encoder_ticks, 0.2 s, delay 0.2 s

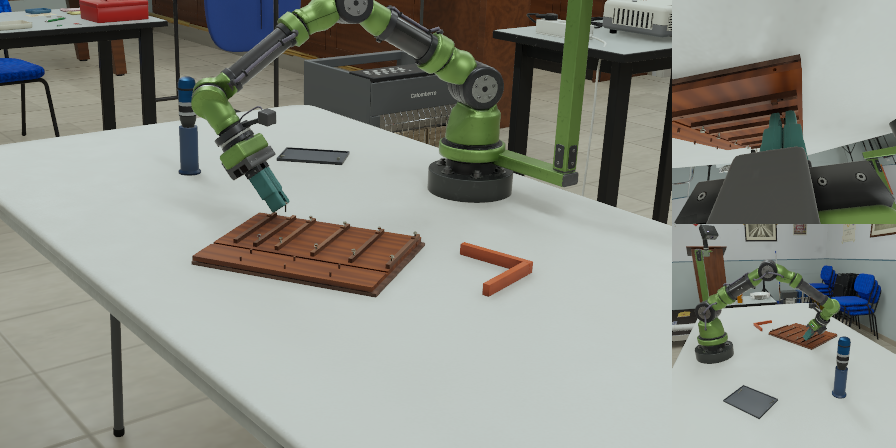R joints 19 54 9 72 -12 99 8, 449 -15 50, -32 52 -79, -85 -53 0, 6. Camera 1341 1396 598, -55 -76 -33, -81 58 2
2262,2657,2145,2869,1917,3177,2139,6

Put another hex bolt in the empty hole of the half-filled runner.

2258,2648,2146,2903,1938,3133,2151,0
